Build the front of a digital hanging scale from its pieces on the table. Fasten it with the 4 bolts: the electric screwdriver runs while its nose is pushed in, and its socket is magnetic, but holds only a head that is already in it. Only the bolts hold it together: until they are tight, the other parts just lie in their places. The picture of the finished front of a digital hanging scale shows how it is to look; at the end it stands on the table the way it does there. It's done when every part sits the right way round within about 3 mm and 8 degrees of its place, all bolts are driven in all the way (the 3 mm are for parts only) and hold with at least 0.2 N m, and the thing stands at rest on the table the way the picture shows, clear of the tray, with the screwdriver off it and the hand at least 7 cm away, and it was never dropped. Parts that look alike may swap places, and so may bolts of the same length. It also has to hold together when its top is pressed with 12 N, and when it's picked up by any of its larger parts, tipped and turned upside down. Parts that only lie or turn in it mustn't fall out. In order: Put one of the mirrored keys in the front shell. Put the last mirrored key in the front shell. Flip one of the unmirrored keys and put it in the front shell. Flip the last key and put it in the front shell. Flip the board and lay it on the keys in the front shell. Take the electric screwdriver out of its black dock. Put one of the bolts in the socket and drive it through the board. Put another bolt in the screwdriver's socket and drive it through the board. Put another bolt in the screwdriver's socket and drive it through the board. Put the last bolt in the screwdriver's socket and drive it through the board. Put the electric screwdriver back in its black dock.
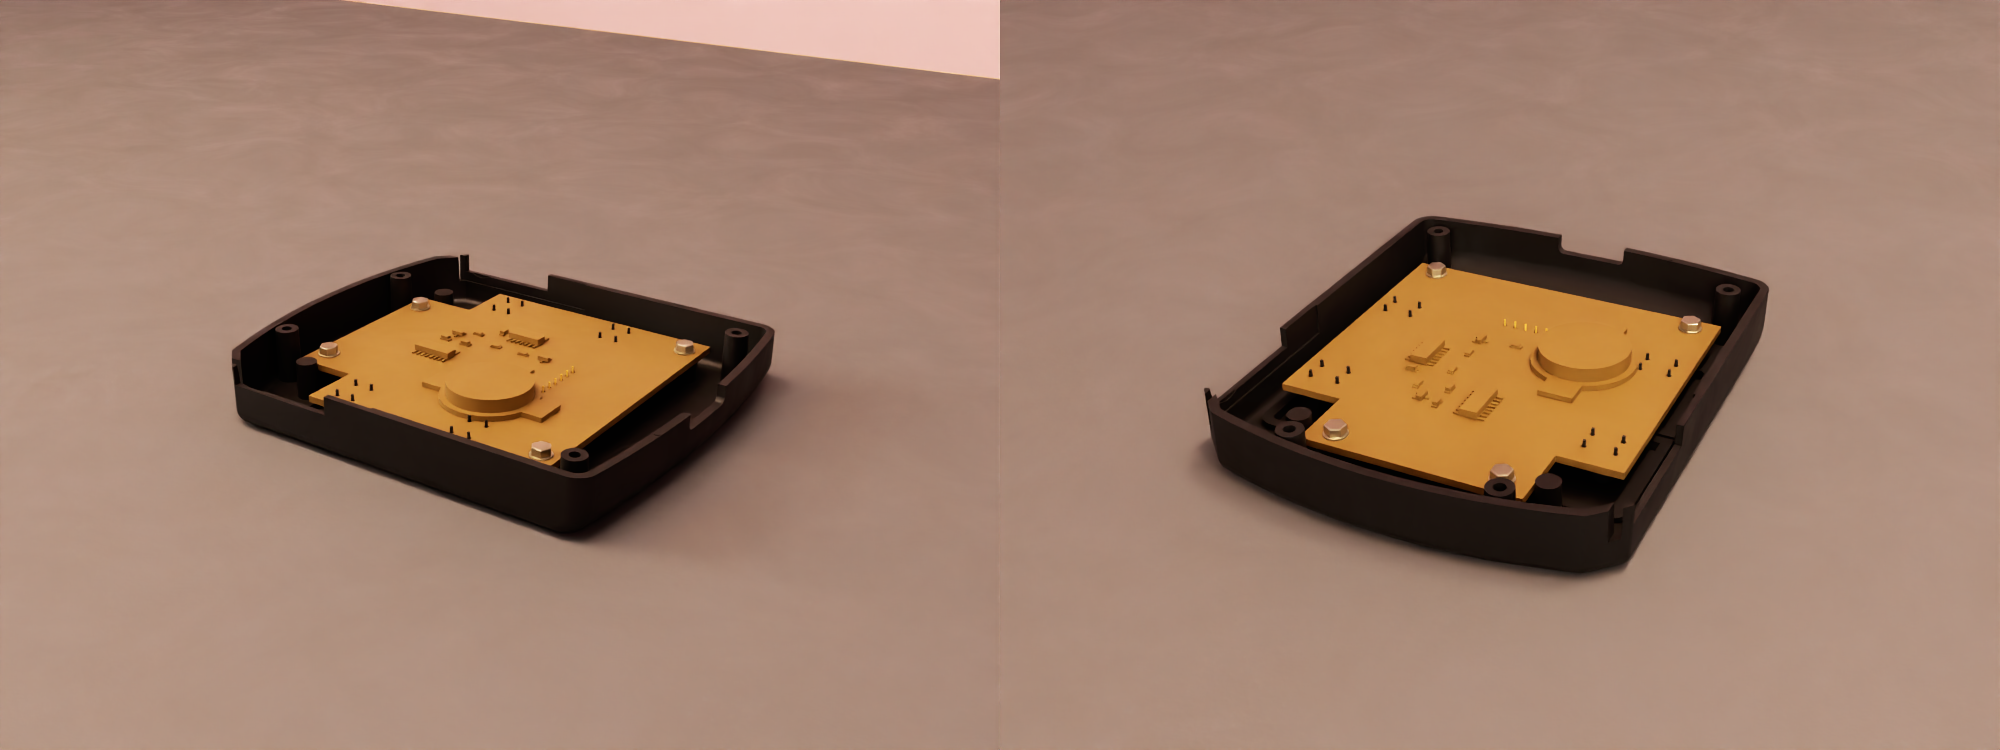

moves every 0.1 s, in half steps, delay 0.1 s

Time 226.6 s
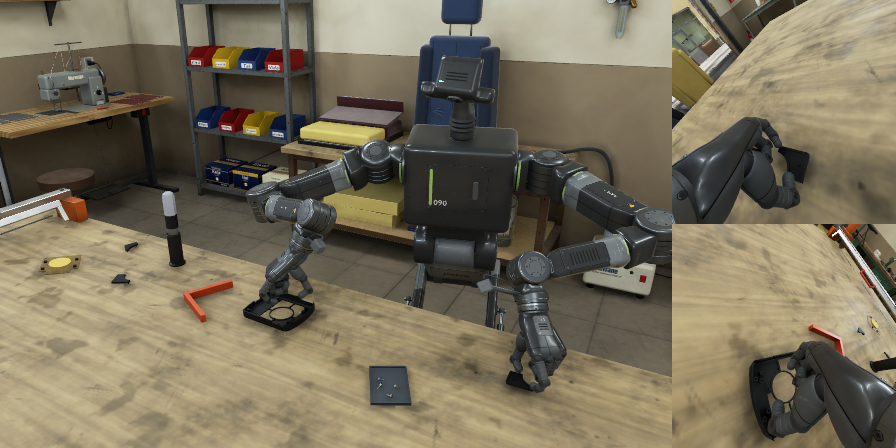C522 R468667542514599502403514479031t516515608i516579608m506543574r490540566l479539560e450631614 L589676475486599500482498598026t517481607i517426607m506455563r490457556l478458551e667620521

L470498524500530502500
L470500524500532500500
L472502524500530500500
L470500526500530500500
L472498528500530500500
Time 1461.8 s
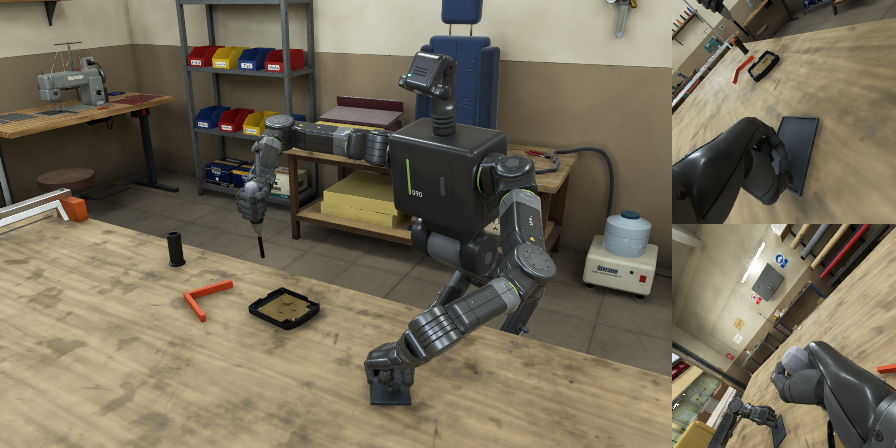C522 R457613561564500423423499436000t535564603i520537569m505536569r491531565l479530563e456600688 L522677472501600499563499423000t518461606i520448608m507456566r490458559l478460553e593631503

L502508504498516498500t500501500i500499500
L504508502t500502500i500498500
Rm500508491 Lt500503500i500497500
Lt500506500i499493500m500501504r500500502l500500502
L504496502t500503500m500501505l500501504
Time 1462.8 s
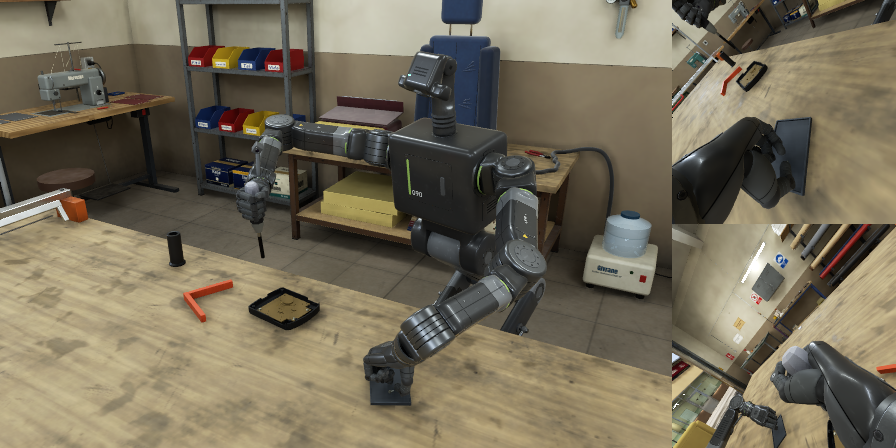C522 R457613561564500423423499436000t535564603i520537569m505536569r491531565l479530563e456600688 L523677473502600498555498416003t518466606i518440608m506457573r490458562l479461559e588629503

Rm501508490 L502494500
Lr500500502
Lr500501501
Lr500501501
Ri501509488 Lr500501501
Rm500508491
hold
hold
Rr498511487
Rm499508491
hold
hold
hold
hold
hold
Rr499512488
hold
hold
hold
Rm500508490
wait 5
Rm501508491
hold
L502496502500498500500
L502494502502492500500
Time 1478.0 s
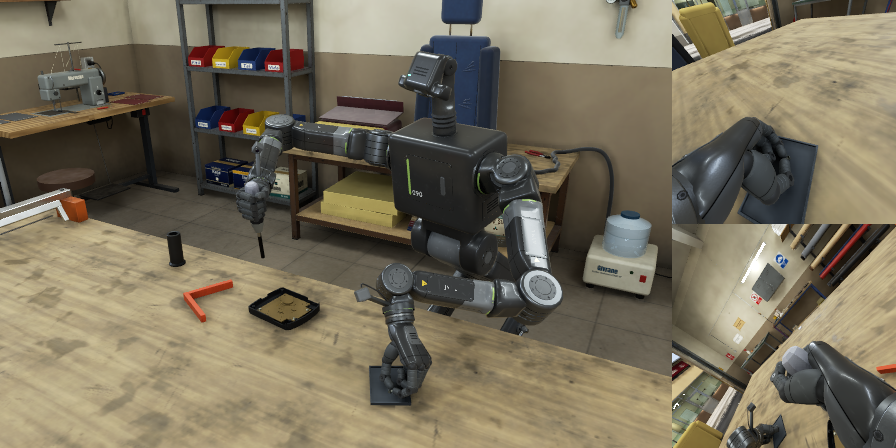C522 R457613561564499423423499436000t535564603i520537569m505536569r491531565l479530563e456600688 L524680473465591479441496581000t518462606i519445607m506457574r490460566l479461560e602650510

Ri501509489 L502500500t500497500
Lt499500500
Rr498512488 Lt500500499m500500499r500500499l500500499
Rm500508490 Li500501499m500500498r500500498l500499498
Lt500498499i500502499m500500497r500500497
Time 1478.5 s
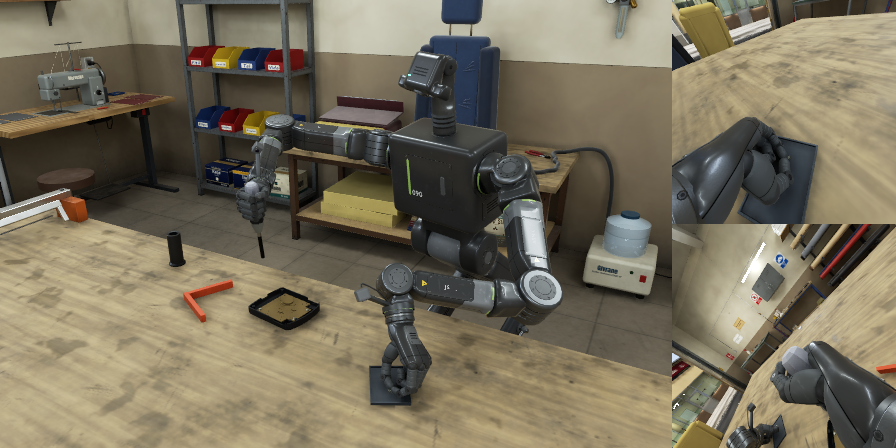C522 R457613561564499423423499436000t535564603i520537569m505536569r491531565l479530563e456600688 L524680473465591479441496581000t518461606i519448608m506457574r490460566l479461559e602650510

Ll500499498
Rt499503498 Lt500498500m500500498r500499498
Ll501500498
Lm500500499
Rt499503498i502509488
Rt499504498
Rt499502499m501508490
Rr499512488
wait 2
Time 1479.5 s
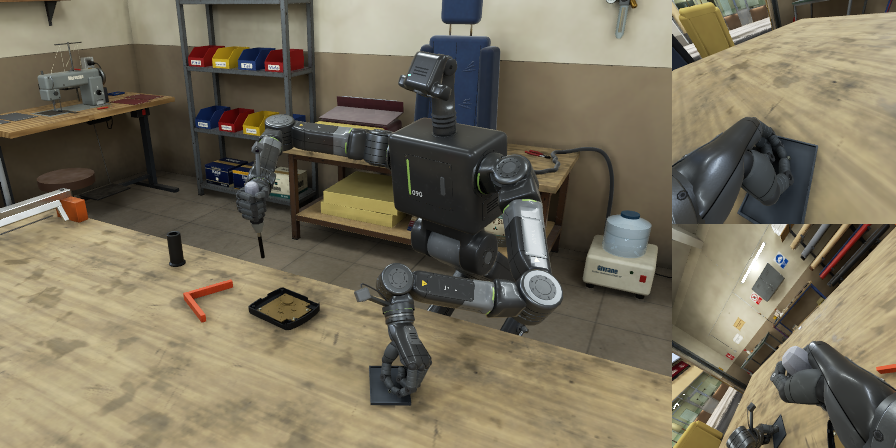C522 R457613561564499423423499436000t535564603i520537569m505536569r491531565l479530563e456600688 L524680473465591479441496581000t518461606i519448607m506457570r491459562l479460556e602650510

hold
Rm500508491l498511484
Ri501509488
hold
hold
Rl499511484
Rm499508491
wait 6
Rm500508490
hold
hold
hold
Ri501509488
hold
Lt500498499
L502498500t501495498i501504498m500499498r499500498l500500499
L502496502t501494497i501505497m500500497r499500497l500500498
L504490502m500500497
L506482502i501506497m500500497r500499497l500499498
L510474505m500500497l500499498
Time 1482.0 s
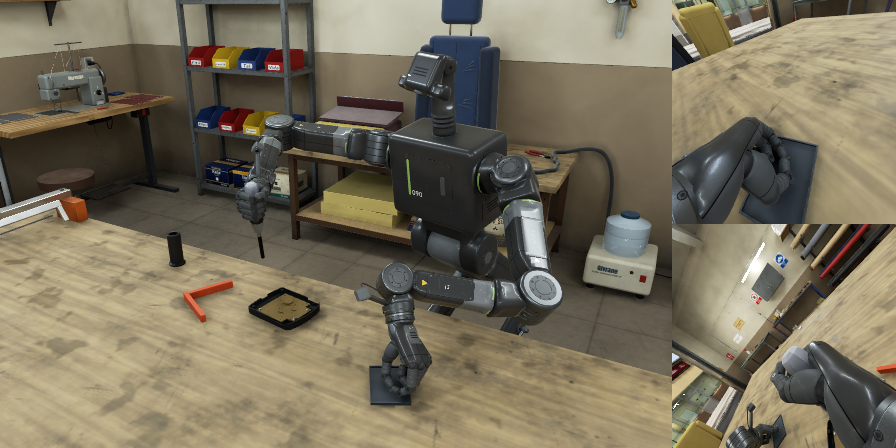C522 R457613561564500423423499436000t535564603i520537569m505536569r491531565l479530563e456600688 L524679473465591479441496581000t518461606i519448608m507456567r490459559l479460554e602650510

L512470507r500499498
L511474509m500499498r500499498l500499499
L509480509l500499499
Lm500499499
hold
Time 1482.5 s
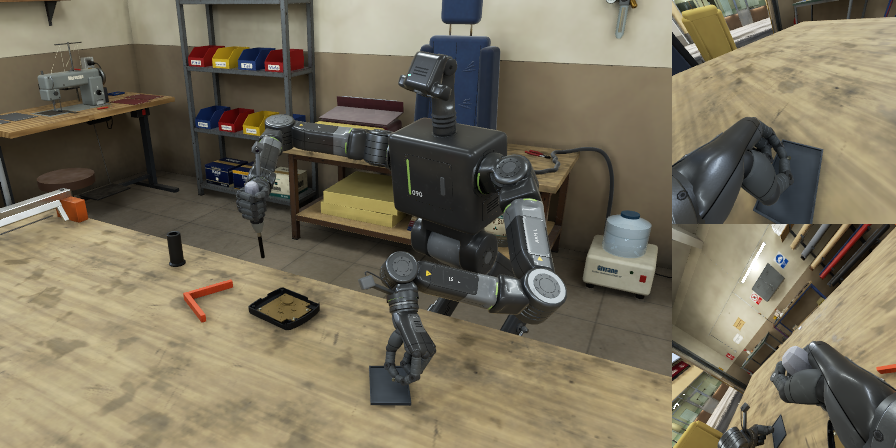C522 R457613561564499423423499436000t535564603i520537569m505536569r491531565l479530563e456600688 L526674474465591479441496581000t518461606i519448608m507455563r490457556l478458551e603648509

hold
hold
hold
hold
Rm501508490
hold
hold
hold
hold
Rm500508491
hold
hold
hold
hold
Rm499508490
hold
hold
hold
hold
hold
Li501506496
hold
hold
hold
hold
Rm500508491
hold
Rr498511487
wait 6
Rr499512488
Rm501508490
hold
hold
hold
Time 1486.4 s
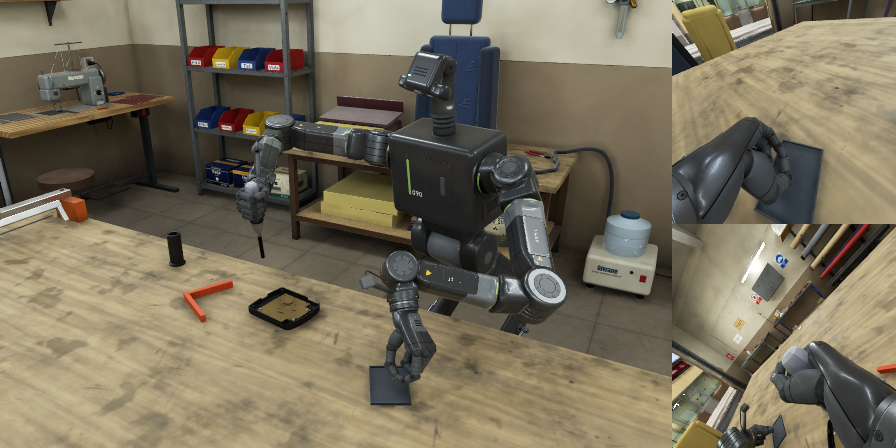C522 R457613561564499423423499436000t535564603i520537569m506536569r491531565l479530563e456600688 L526674475465591479441496581000t518461606i519448608m507455563r490457556l478458551e603648509

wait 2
Rm500508490
L502496500500500502500
R506496496 L502492502500502504500
R509498493500500498500m499508491 L502488504498508506500
R513498485500502496500 L504486506497512508500
R515496479498502494500 L506486506495518512500
R522496473498502494500 L508486507497520514500
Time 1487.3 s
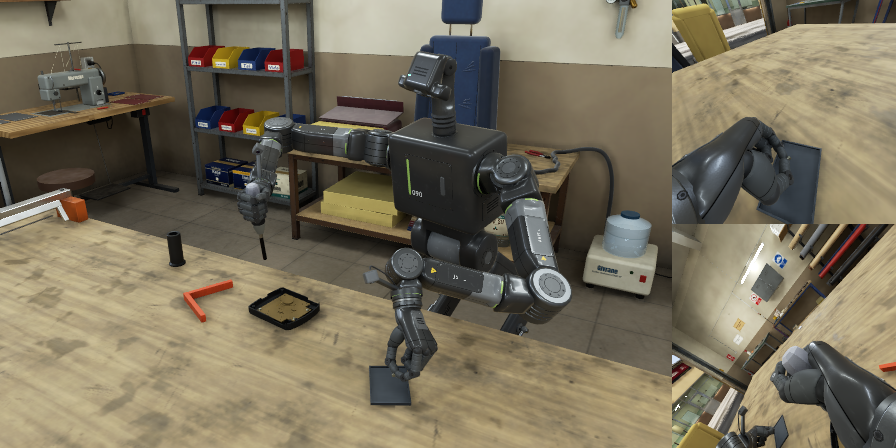C522 R458613559564498423423500436000t535564603i520537569m505536569r491531565l479530563e455602687 L526672475460589480446495584000t518461606i519448608m507455563r490457556l478458551e606648508

R524498470499502492500 L508488507497524516500
R528498468499502492500 L505488508497524516500
R528498466497504490500 L505490510497522516500
R529496460497504490500 L505490510499522518500e552486500
R531500454497506488500 L505492510501524518500
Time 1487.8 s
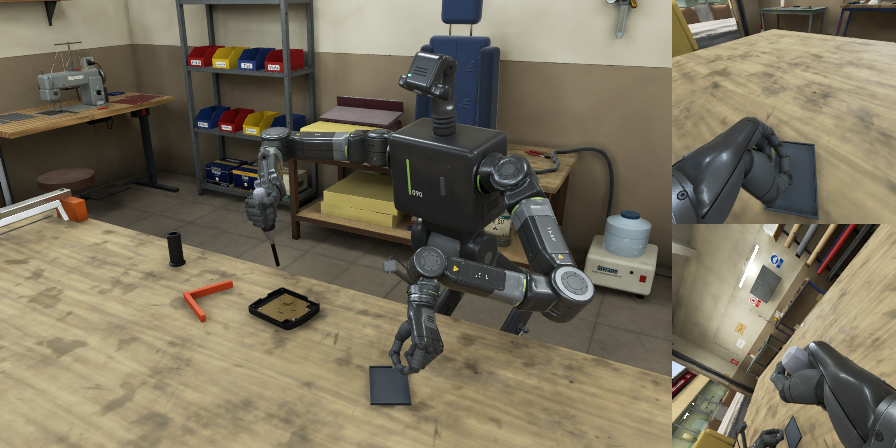C522 R464613551562490422422504437000t535564603i520537569m505536569r491531565l479530563e453608680 L527669477446583486463492593000t518461606i519448608m507455563r490457556l478458551e617647508

R533500452497506488500m500508490 L503492512503526518500
R533502452497506488500 L503492514503526518500
R531502456497504488500 L503492512503526518500
R531500456497504488500 L501492512505526518500
R533498456497504488500 L501492512505526518500
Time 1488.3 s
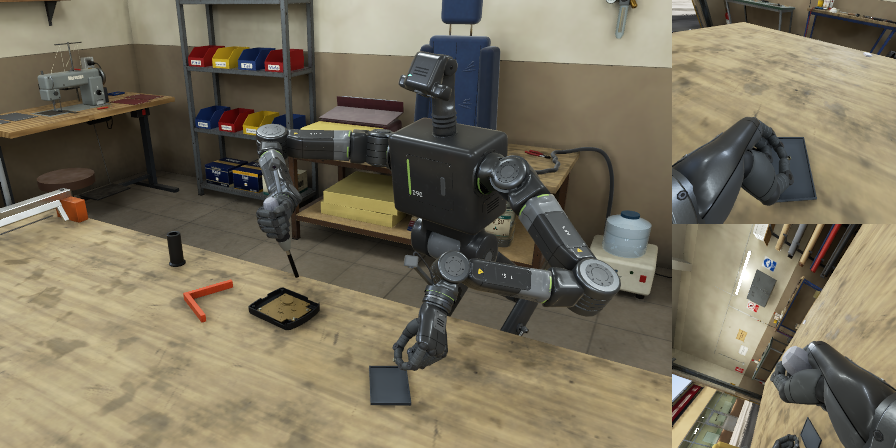C522 R471614539558481421421510440000t535564603i520537569m505536569r491531565l479530563e451603666 L527668480433574501485486598000t518461606i519448608m507455563r490457556l478458551e630644509

R533498452497504488500 L501492514507524517500
R535500452495504486500 L503494514507524517500
R535500452495504486500 L501496514509526517500
R535498454495504488500m501508491 L501496512511526517500
R533498454495506488500 L501492512511526515500
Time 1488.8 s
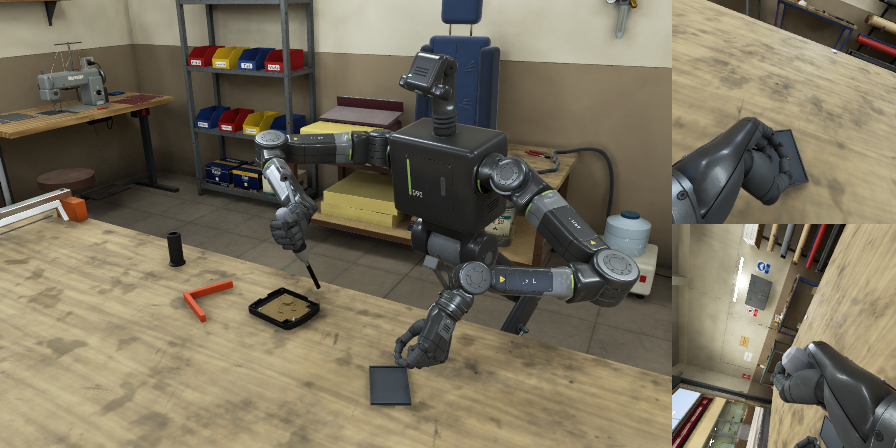C522 R479614527553471420421517441000t535564603i520537569m505536569r491531565l479530563e451605651 L526667484426564520509479597000t518461606i519448608m507455563r490457556l478458551e640639510

R533498456495506488500 L501492514511524513500
R533500456495504488500 L501494516511526513500
R533498456495504488500e518514437 L501494514513526513500
R535498454495504486500 L501494514513526513500
R535500452495504486500m500508490 L501496514515524511500
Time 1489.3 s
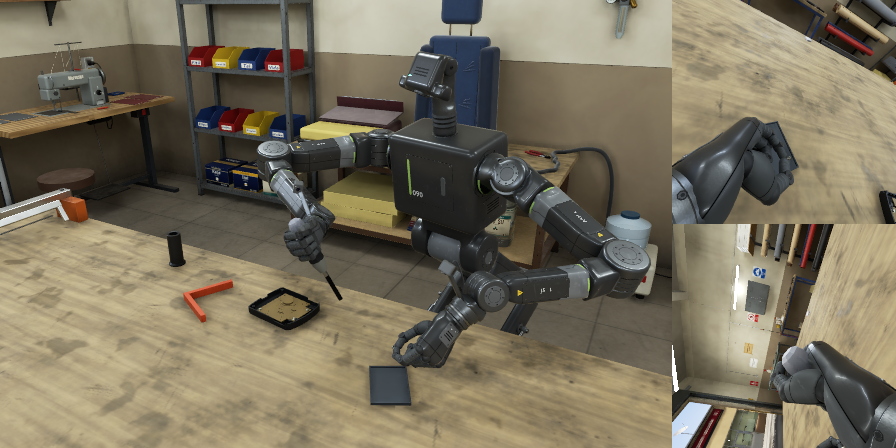C522 R486614517547462420421521443000t535564603i520537569m506536569r491531565l479530563e455609636 L526666487426554540529472592000t518461606i519448608m507455563r490457556l478458551e645634511

R531502452495504488500e528522436 L501496516515524509500
R531502454495504488500 L499496516516526507500t500495498
R531504456495504488500m499508491e532520442 L499496516516526507500
R529502462495504490500 L499496516516526507500
R526500466495504492500 L499496516518526507500
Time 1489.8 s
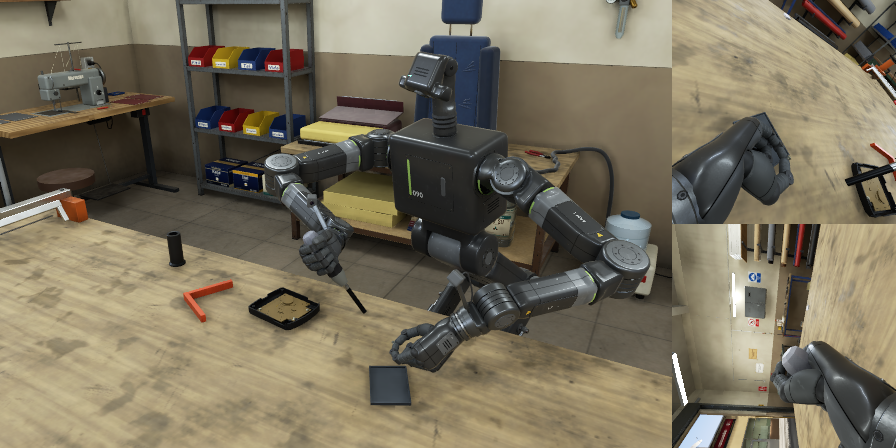C522 R495615504539452421422528444000t535564603i520537569m505536569r491531565l479530563e461614622 L526665490433541562551463578000t518461606i519448608m507455563r490457556l478458551e644634510

R520498473497502492500 L497496516518526505500
R515500481498502494500e522508471 L495496516518526503500e466522496
R511498487498502496500 L495496516518526501500t500495497
R509498491498502496500 L495494516518526501500
L497496516518526499500
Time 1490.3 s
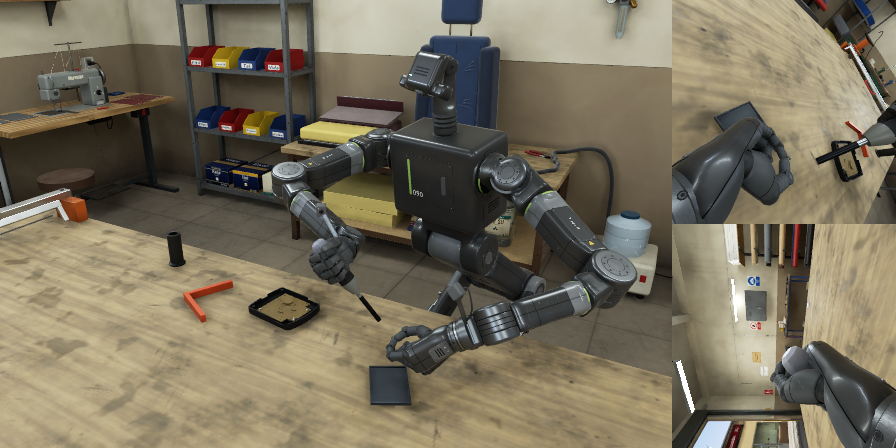C522 R499616498535448422422530445000t535564603i520537569m505536569r491531565l479530563e467618614 L526665494447528580567455559000t518461606i519448608m507455563r490457556l478458551e638639510

R502496500 L497496516516526499500
L497496518516526497500
Rm500508490 L497496520516524497500
L497496518516522495500
L497498514512520495500
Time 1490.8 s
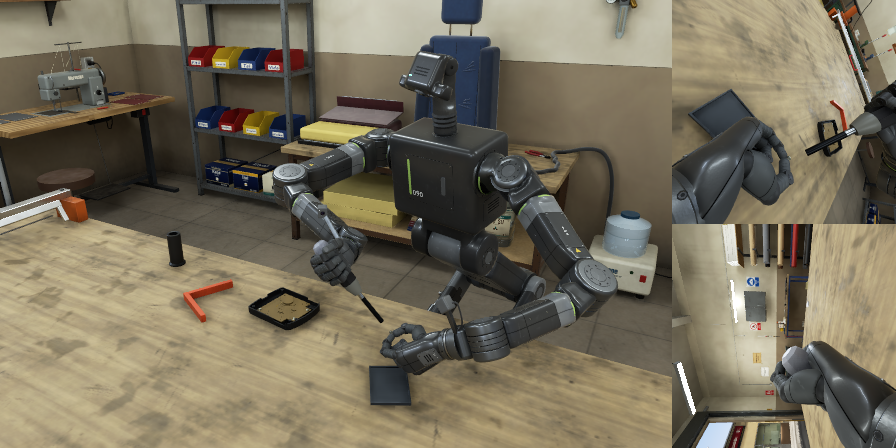C522 R499616497534447422422531445000t535564603i520537569m505536569r491531565l479530563e468619613 L526664498466516593576447537000t518461606i519448608m507455563r490457556l478458551e628643508

L497498510510516497500
L497496508506510498500
hold
hold
hold
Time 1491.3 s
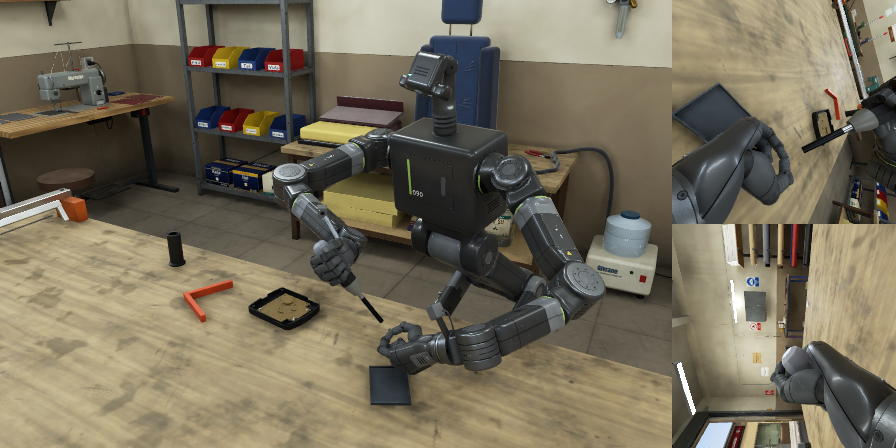C522 R499616497534447422422531445000t535564603i520537569m505536569r491531565l479530563e468619613 L525664499475510596578443526000t518461606i519448608m507455563r490457556l478458551e621644507

hold
Ri502509488
Rm501508491
hold
hold
hold
hold
Rm500508491l500511484
hold
Rm499508491
hold
Ri501509488l499511484
hold
hold
hold
Rl499511484
hold
hold
hold
Rl498511484
hold
hold
hold
Rl499511484
Rm500508490
Ri501509487
hold
hold
hold
hold
hold
Ri501509488
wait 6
Rr498512489
hold
hold
Rm501508491
R504498502
R506502500
R510506499
R512508497m500508491r499512488
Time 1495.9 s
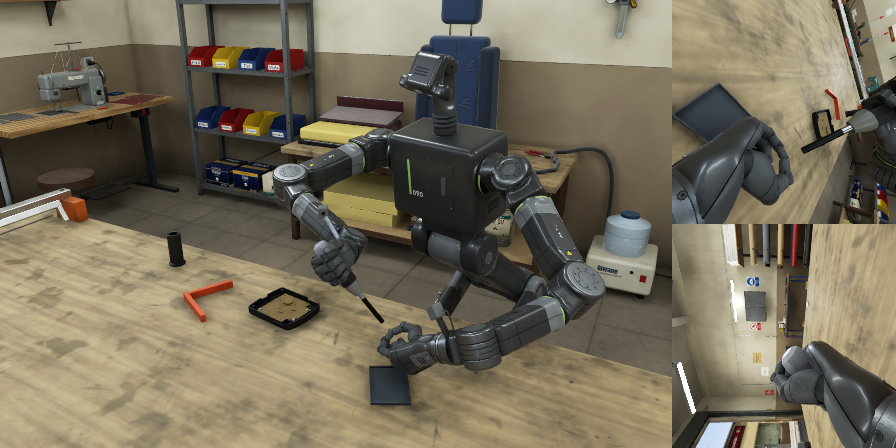C522 R499616497534447422422531445000t535564603i520537568m506536569r491531565l479530563e468619612 L525664499475510596578443527000t518461606i519448608m507455563r490457556l478458551e621644507

R512508497
R510506499
R508502501
Re502496494
Rl499511484
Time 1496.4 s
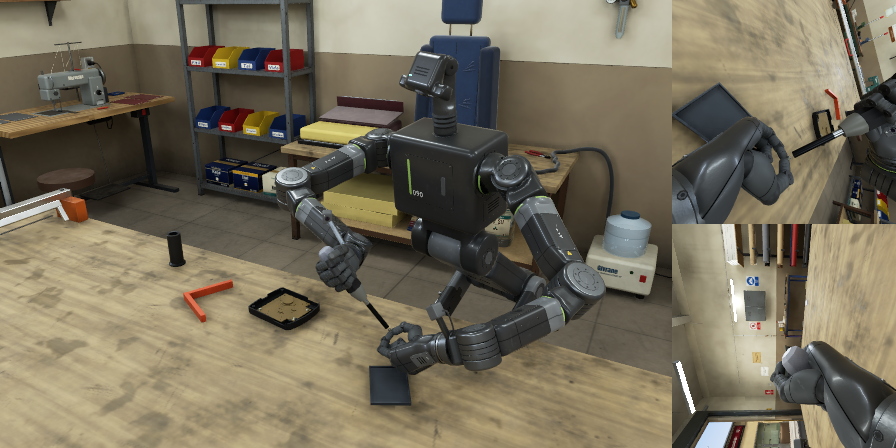C522 R502619496534447422422531445000t535564603i520537568m506536569r491532565l479530563e470621611 L525664499475510596578443527000t518461606i519448608m507455563r490457556l478458551e621644507

R500496502m499508491
hold
hold
hold
hold
Rr498511487
hold
hold
hold
hold
Rm500508490r499512488
hold
hold
hold
hold
hold
hold
hold
Rm501508491
hold
hold
hold
Ri502509489
Rm500508491
hold
hold
hold
Rm499508491
hold
Ri501509488
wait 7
Rm500508490
hold
hold
hold
hold
hold
hold
R502498504
R506500506
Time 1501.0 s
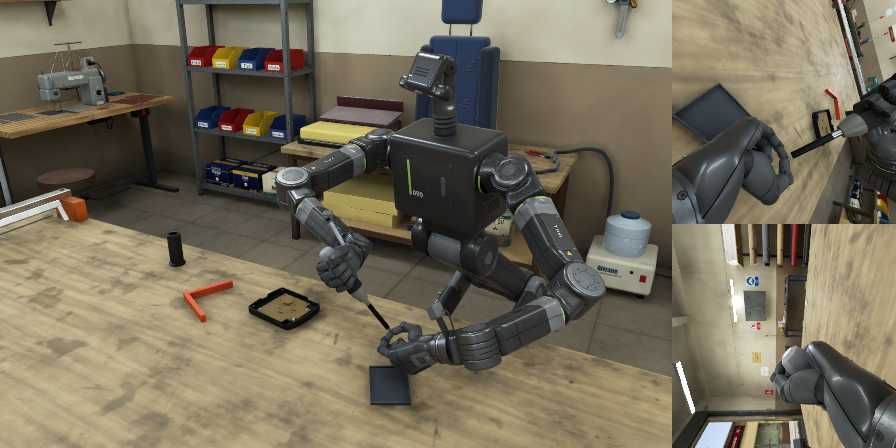C522 R502619496534447422422531445000t535564603i520537569m505536569r491531565l479530563e470621610 L525664499475510596578443527000t518461606i519448608m507455563r490457556l478458551e621644507

Ri501509488
R506498502
hold
R504498500
Rm501508491
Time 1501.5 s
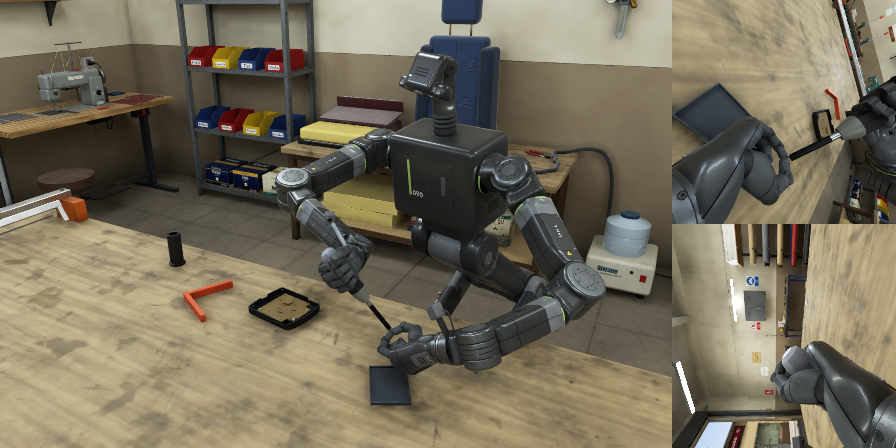C522 R503620496534447422422531445000t535564603i520537569m505536569r491531565l479530563e470621610 L525664499475510596578443527000t518461606i519448608m507455563r490457556l478458551e621644507

R500498502
R500498504 Lt501495497
hold
R502496504
R504494504
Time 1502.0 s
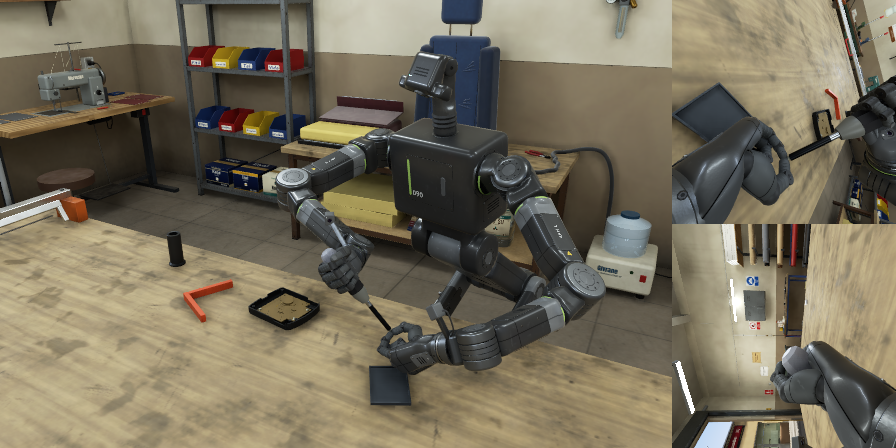C522 R503620496534447422422530445000t535564603i520537569m506536569r491531565l479530563e470621610 L525664499475510596578443527000t518461606i519448608m507455563r490457556l478458551e621644507

R504494502m500508490
R504494500
hold
R504494498m499508491
R502496500
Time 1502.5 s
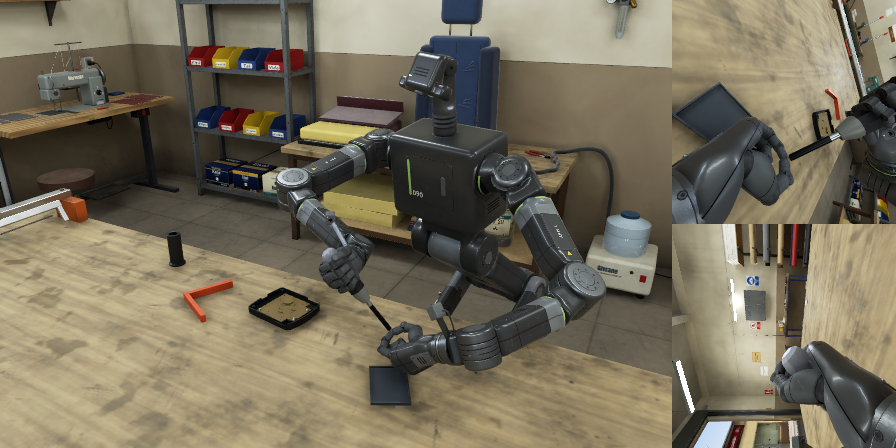C522 R503620496535447422422530445000t535564603i520537569m506536569r491531565l479530563e470621610 L525664499475510596578443527000t518461606i519449608m507455563r490457556l478458551e621644507

hold
R500498504
R500500506
hold
R500498504
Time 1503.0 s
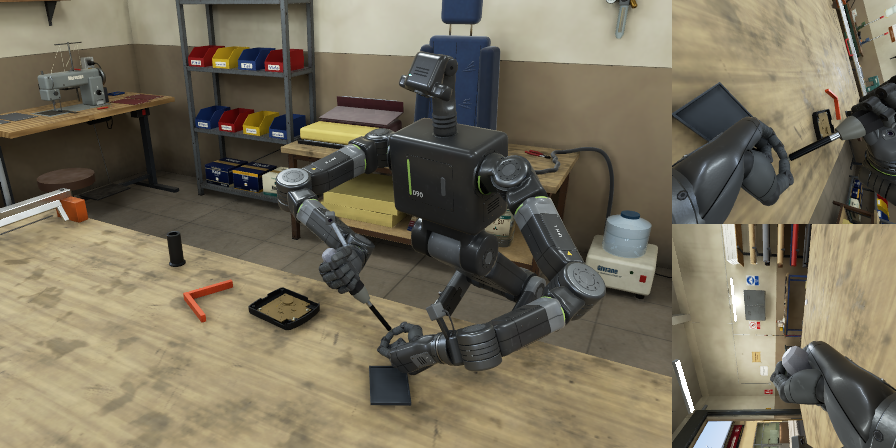C522 R503620496535447422422530445000t535564603i520537569m505536569r491531565l479530563e470621610 L525664499475510596578443527000t518461606i519449608m507455563r490457556l478458551e621644507

hold
hold
hold
hold
hold
Rm500508490
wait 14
Rm501508491
hold
hold
hold
hold
Rm500508491
hold
hold
Rm499508491l498511484
hold
hold
hold
Rl499511484
hold
hold
Rm500508490
hold
L500496504498498500500
R500496504 L500494504492492501500
R500494504 L500494504486484503500
L502496504482478505500
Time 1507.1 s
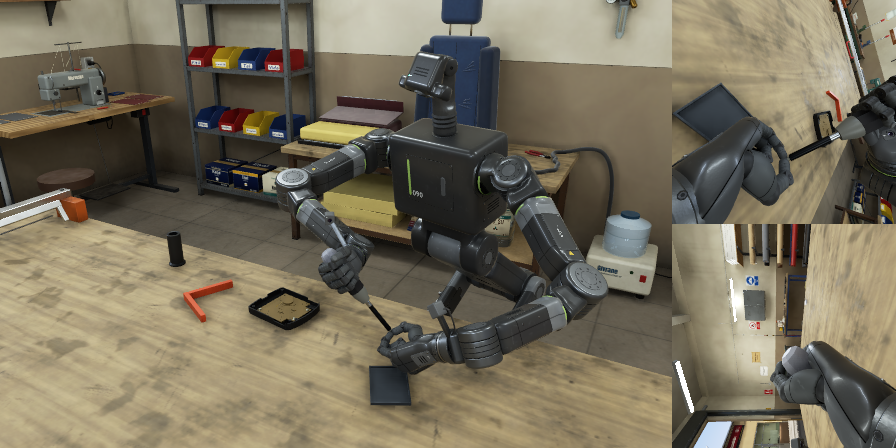C522 R503620496534447422422531445000t535564603i520537569m505536569r491531565l479530563e470621610 L525664499472513595577444531000t518461606i519449608m507455563r490457556l478458551e623644507

R502494504 L502496504482476505500
L502498504480474507500
L502496502480474507500
L504498504478472506500i501505497
L504498504478472504500
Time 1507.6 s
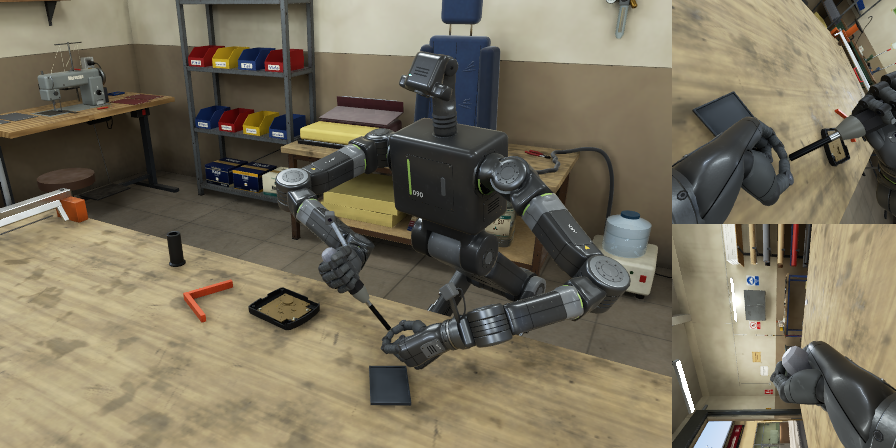C522 R503620496535447422422530445000t535564603i520537569m505536569r491531565l479530563e470621610 L525664499452526584571455554000t518461606i519449608m507455563r490457556l478458551e635642510

L504498504478470506500
L502496504478470506500
L502498504476470506500
L502496504478470506500
L502496506480472507500
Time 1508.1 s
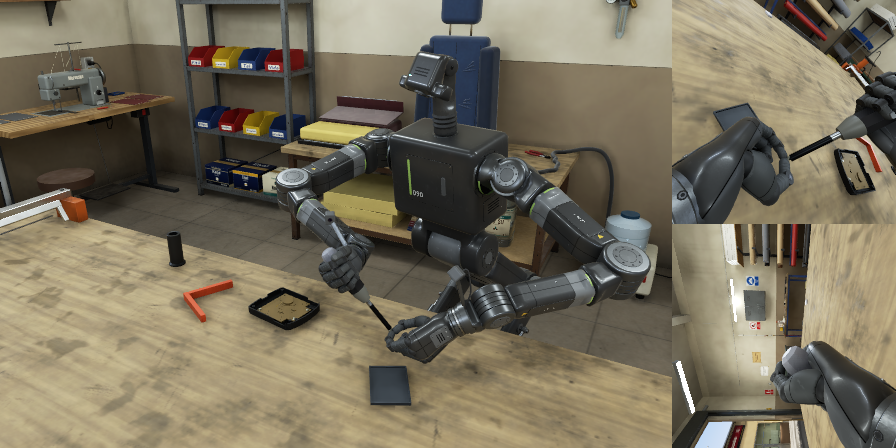C522 R503620496534447422422530445000t535564603i520537569m505536569r491531565l479530563e470622610 L525665499434536566558469575000t518461606i519449608m507455563r490457556l478458551e646635511

L501494508480476507500
R500496502 L501496508480476507500
L502496506480474507500
L500496504478470506500
L500496500478470506500
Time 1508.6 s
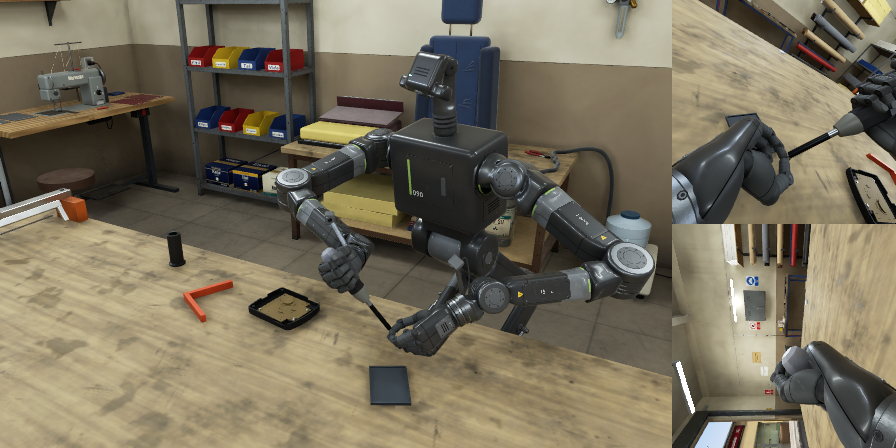C522 R503620496534447422422531445000t535564603i520537569m505536569r491531565l479530563e470622610 L525664500419542541540488591000t518461606i519449608m507455563r490457556l478458551e650637515

L500496500480472507500
R502498502 L500496502480474507500
L500496504480474507500
L500498504482476505500t502494498
L498498504488484503500
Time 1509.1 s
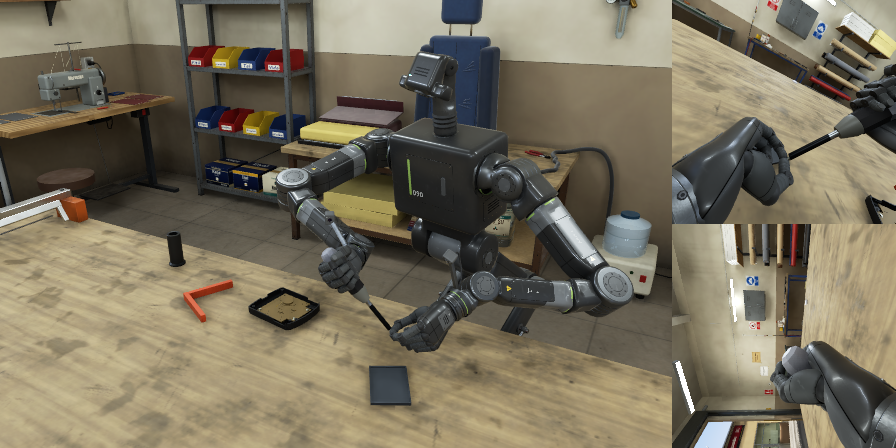C522 R503620496534447422422531445000t535564603i520537569m505536569r491531565l479530563e470621610 L525664499411542515519505598000t518461606i519449608m507455563r490457556l478458551e649657528

hold
L498496502t502495497
hold
hold
R502496502m500508491
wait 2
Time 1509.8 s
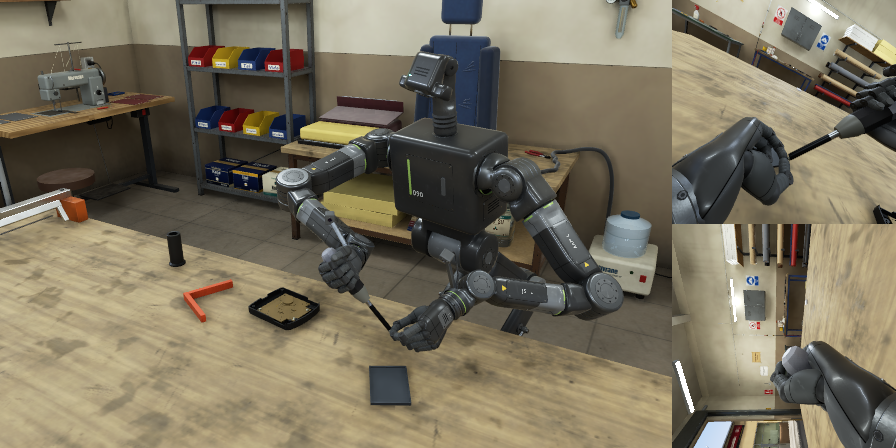C522 R503620496535447422422530445000t535564603i520537569m505536569r491531565l479530563e470621610 L525664499410542509514509599000t518461606i519449608m507455563r490457556l478458551e646664533

Rl499511484
R502498502
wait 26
Rm500508490
hold
hold
hold
hold
hold
hold
R502496504
Re502496496 Li501505496
R500498502
hold
R500500500
R500500502
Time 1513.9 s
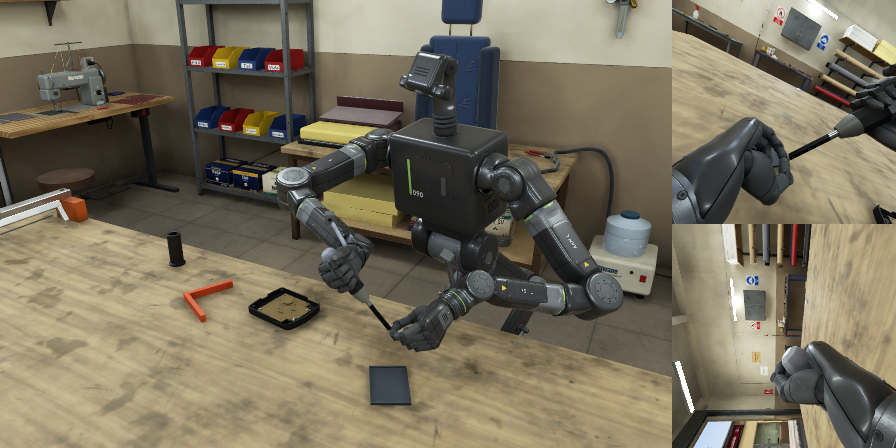C522 R503620496535448422422530445000t535564603i520537569m506536569r491531565l479530563e470621610 L525664499410542509514509599000t518461606i519448608m507455563r490457556l478458551e646664533

R502500504
R502498506
R504496506
R504494504
hold
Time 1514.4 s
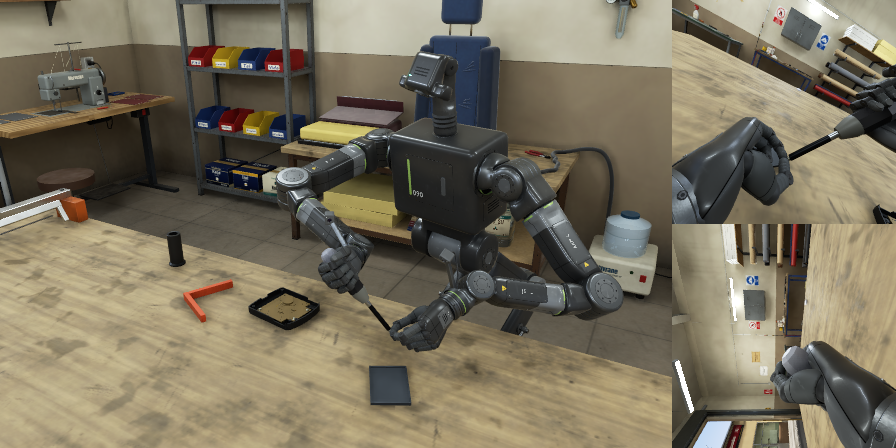C522 R503620496535448422422530445000t535564603i520537569m506536569r491531565l479530563e470621610 L525664499410542509514509599000t518461606i519448607m507455563r490457556l478458551e646664533

R504496502
R502496500
hold
R500498502
R500496504 Lt502495498
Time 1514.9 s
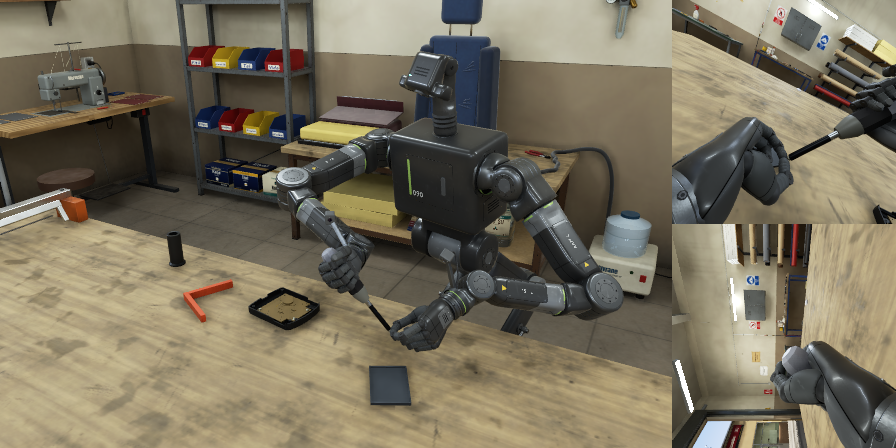C522 R503620496535448422422530445000t535564603i520537569m506536569r491531565l479530563e470621610 L525664499410542509514509599000t518461606i519448607m507455563r490457556l478458551e646664533

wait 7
Rm499508491
hold
hold
hold
Rm500508491
hold
hold
hold
hold
hold
Li501505497
hold
